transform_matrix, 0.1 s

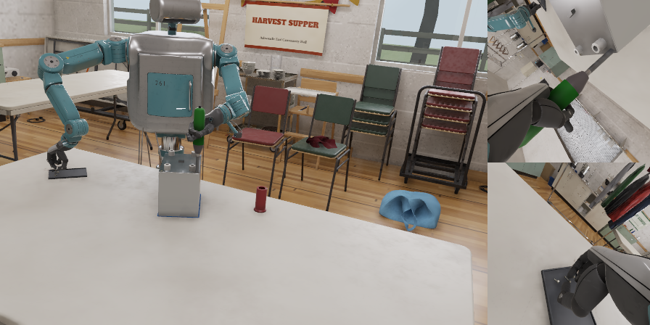R 347 -434 785, 0 0 -100, -55 -83 0, 3, tips 18 34 107, 18 60 108, 7 44 74. L 747 130 1068, 97 -17 -18, 19 97 15, 0, tips 18 -62 117, 22 -68 124, 5 -38 120. Base. Camera 2086 132 1459, -94 10 -33, 9 99 7
right matrix: 0.835 -0.551 0.000 0.347 -0.551 -0.835 0.001 -0.434 0.000 -0.001 -1.000 0.785; gripper: 0.003; thumb: 0.018 0.034 0.107; index: 0.018 0.060 0.108; middle: 0.007 0.044 0.074
left matrix: -0.148 0.194 0.970 0.747 0.184 0.969 -0.166 0.130 -0.972 0.154 -0.179 1.068; gripper: 0.000; thumb: 0.018 -0.062 0.117; index: 0.022 -0.068 0.124; middle: 0.005 -0.038 0.120
base: 0.000 0.000 0.000

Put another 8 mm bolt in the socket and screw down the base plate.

right matrix: 0.835 -0.550 0.000 0.347 -0.550 -0.835 0.000 -0.434 0.000 0.000 -1.000 0.785; thumb: 0.018 0.035 0.106; index: 0.019 0.060 0.108; middle: 0.007 0.044 0.075
left matrix: -0.143 0.196 0.970 0.747 0.189 0.968 -0.167 0.130 -0.972 0.159 -0.175 1.073; thumb: 0.022 -0.079 0.106; index: 0.020 -0.051 0.118; middle: 0.005 -0.033 0.117
